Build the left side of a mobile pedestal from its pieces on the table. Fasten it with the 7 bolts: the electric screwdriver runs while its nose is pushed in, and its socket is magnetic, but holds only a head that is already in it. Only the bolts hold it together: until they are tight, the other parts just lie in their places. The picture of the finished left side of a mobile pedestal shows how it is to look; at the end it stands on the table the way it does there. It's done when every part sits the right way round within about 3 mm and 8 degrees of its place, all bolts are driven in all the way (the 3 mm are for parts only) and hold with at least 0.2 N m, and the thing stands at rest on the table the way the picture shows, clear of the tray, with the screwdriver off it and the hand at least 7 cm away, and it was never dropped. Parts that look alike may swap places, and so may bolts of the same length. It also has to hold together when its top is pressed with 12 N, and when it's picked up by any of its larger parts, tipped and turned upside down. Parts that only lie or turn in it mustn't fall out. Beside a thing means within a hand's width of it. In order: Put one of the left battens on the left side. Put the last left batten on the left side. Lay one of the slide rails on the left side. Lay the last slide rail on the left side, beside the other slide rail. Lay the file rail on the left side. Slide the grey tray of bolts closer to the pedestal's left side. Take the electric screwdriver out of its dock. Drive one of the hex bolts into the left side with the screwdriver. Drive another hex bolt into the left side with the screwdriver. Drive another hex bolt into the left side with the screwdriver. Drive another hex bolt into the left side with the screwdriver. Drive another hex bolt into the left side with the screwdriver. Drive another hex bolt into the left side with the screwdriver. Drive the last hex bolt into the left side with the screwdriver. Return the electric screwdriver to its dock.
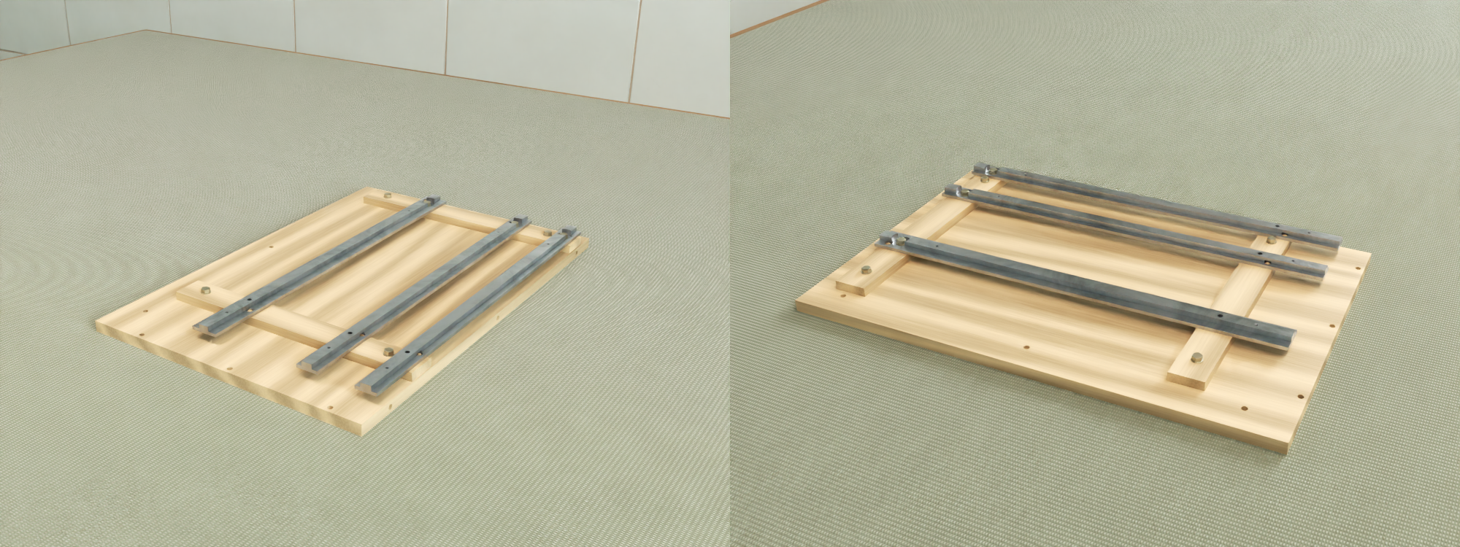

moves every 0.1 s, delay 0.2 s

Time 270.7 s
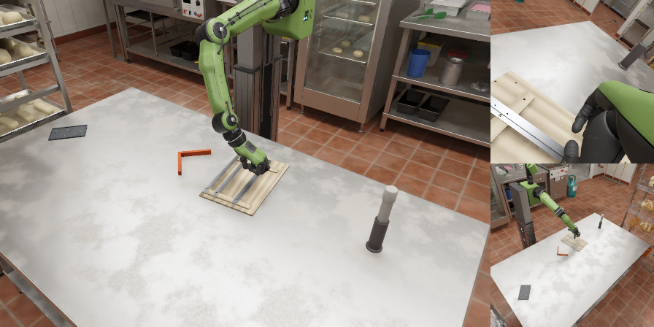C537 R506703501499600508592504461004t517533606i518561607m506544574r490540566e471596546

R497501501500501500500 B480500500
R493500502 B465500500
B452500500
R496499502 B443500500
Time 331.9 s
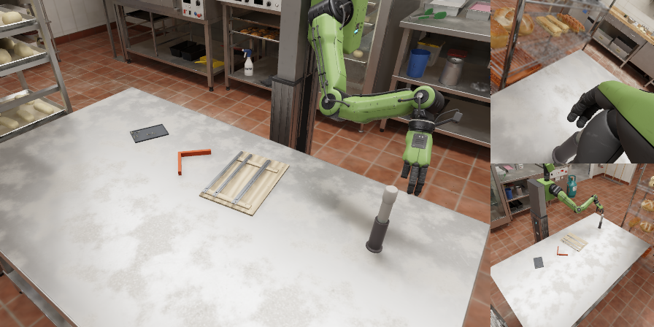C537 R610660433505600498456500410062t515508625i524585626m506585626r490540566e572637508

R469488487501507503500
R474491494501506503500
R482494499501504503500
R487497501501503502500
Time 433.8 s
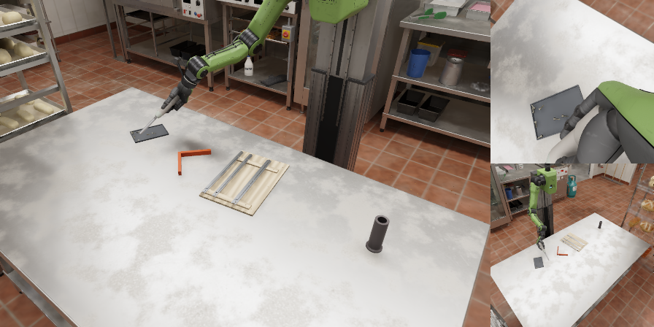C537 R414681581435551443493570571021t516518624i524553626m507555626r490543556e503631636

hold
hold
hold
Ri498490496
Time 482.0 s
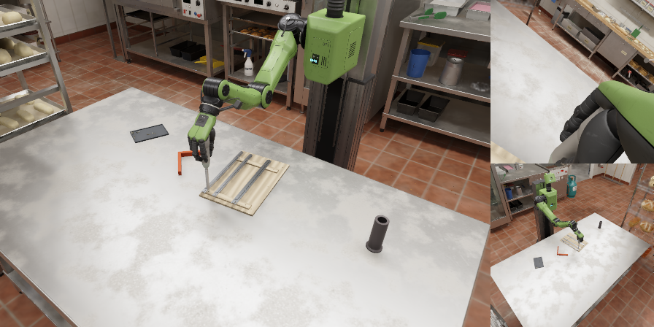C537 R462673485497600492453492412021t515516624i523550625m506554625r489543557e509659566

R471497521501509500500
R464499526501511500500
R461501530501512500500
R461502531501512500500
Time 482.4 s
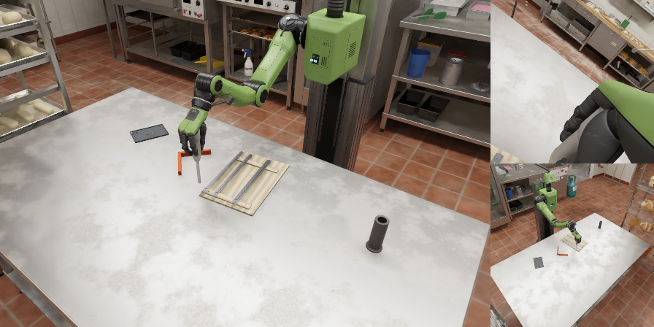C537 R451672493497600493443493418021t515516624i523550625m506554625r489543557e502659570

R460501532502512501500
R460499533502512501500t497522496
R462498534501512501500
R464498534501512501500
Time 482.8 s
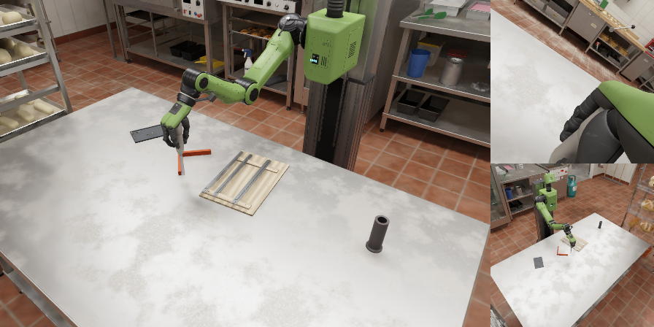C537 R434673506495600496430494429021t515516624i523550625m506554625r489543557e494659577

R464498534501512501500
R464498535501512500500
R464499536501512500500
R465499536501512501500
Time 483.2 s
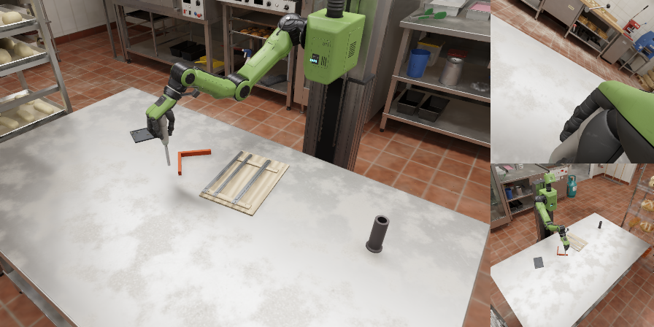C537 R419673520494600498419494442021t515516624i523550625m506554625r489543557e486658584

R465499537501512501500
R465500538500512501500
R466500539500512501500
R468499539500512501500
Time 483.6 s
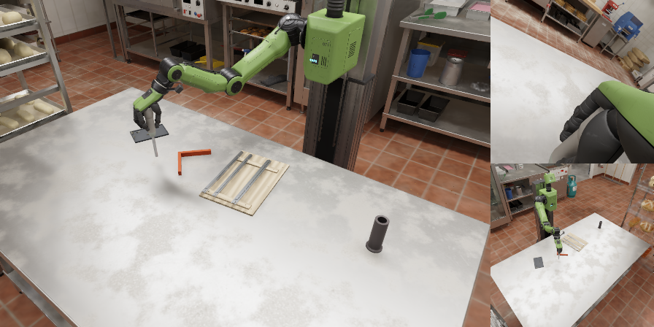C537 R404673535493600499410494457021t515516624i523550625m506554625r489543557e479655592

R469497539500512501500
R469497540500512501500
R469497541500511501500
R470498541499511501500
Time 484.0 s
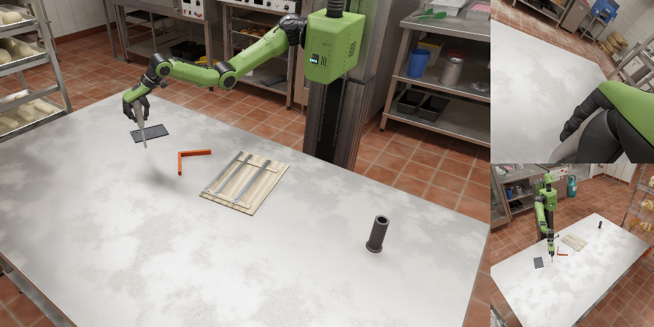C537 R391673551493600500404493473021t515516624i523550625m506554625r489543557e474651599

R472498541499511501500
R474497540499511501500
R479497535499509501500
R485497528499507501500
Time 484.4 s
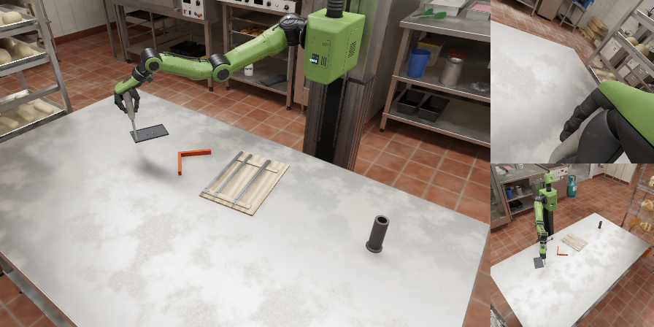C537 R378673568492600500401492489021t515516624i523550625m506554625r489543557e469646606

R490498518499505500500m500491496
R493499513500503500500
R495499509500502501500
R497500508500502501500m499491495
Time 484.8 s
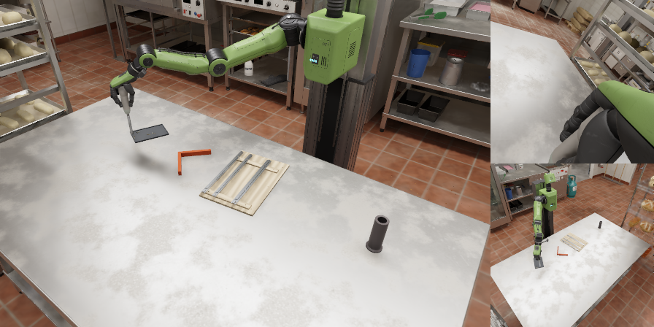C537 R373673577492600499400492497021t515516624i523550625m507554626r489543557e467642609

R498500505
hold
hold
R501498500
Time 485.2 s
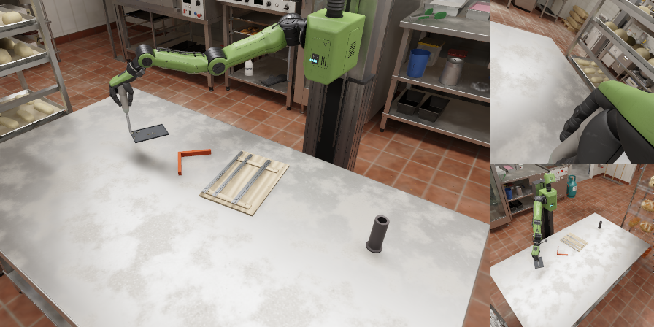C537 R371673579491600499400491498021t515516624i523550625m507554626r489543557e466642610

hold
hold
Rt498522495
hold
hold
Rt498522496
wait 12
Rt499522496
hold
hold
Rm499490495
hold
hold
hold
R504501499500501500500
R508506499500502500500
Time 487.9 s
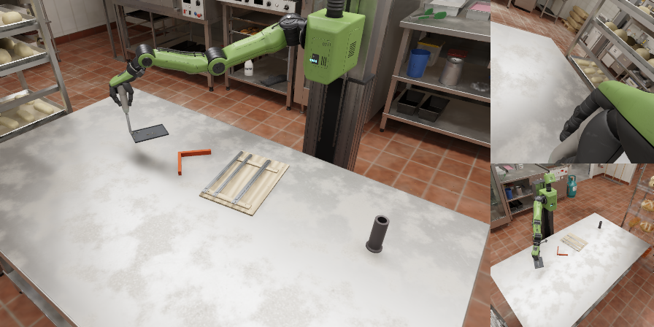C537 R371673579491600499400491498021t516516624i524550625m507554626r489543557e466642610

R509510499500502499500i499495498
R506510499m498490495
R503507499500501500500
R502504499
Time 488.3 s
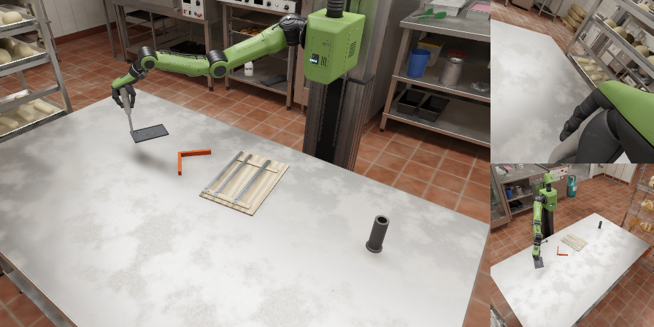C537 R374676578491600499400491501021t516516624i524550625m507554626r489543557e468647611

R502501500
R503500500
R504500500500501500500
R506500501
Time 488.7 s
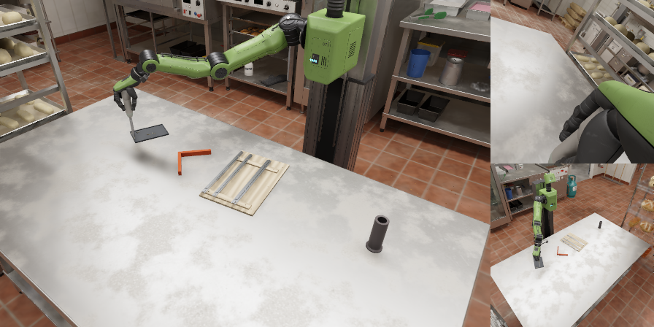C537 R375678578491600499400491501021t516516624i524550625m507554626r489543557e468648612

R508500501500502499500
R509500502500502499500
R509500501500502500500
R508500501500502500500
